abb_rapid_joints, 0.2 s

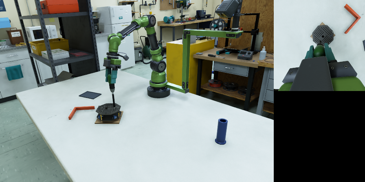R joints 10 9 19 101 -22 66 -15, 426 57 234, 25 4 -97, 13 -99 0, 36. Camera 946 965 590, -56 -73 -38, -77 63 -6
MoveAbsJ [9.8,8.7,19.4,100.7,-21.9,66.1,-14.9], vmax, fine, tool0;
g_MoveTo 36.0;

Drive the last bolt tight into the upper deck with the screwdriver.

MoveAbsJ [9.8,8.6,19.4,100.6,-21.9,66.3,-14.9], vmax, fine, tool0;
g_MoveTo 0.5;
